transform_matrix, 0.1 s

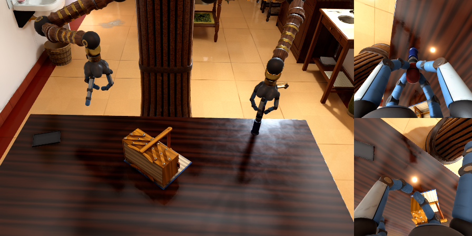R 438 -331 1048, 0 0 -100, 23 97 0, 9, tips 0 -14 163, 146 0 157, 0 14 163, -146 0 158. L 457 541 936, -1 -4 -100, 49 87 -4, 33, tips 0 26 178, 25 0 178, 0 -27 179, -27 0 178. Base. Camera 1720 48 1982, -75 2 -66, 1 100 2
right matrix: -0.973 0.232 -0.001 0.438 0.232 0.973 0.003 -0.331 0.002 0.002 -1.000 1.048; gripper: 0.009; thumb: 0.000 -0.014 0.163; index: 0.146 0.000 0.157; middle: 0.000 0.014 0.163; ring: -0.146 0.000 0.158
left matrix: -0.872 0.490 -0.012 0.457 0.490 0.871 -0.036 0.541 -0.007 -0.037 -0.999 0.936; gripper: 0.033; thumb: 0.000 0.026 0.178; index: 0.025 0.000 0.178; middle: 0.000 -0.027 0.179; ring: -0.027 0.000 0.178
base: 0.000 0.000 0.000

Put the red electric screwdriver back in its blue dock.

right matrix: -0.973 0.232 -0.002 0.438 0.232 0.973 0.004 -0.330 0.002 0.004 -1.000 1.049; index: 0.146 0.000 0.158; middle: 0.000 0.015 0.163
left matrix: -0.872 0.490 -0.012 0.457 0.490 0.871 -0.036 0.541 -0.007 -0.037 -0.999 0.935; gripper: 0.046; thumb: 0.000 0.035 0.178; index: 0.034 0.000 0.178; middle: 0.000 -0.035 0.179; ring: -0.035 0.000 0.178
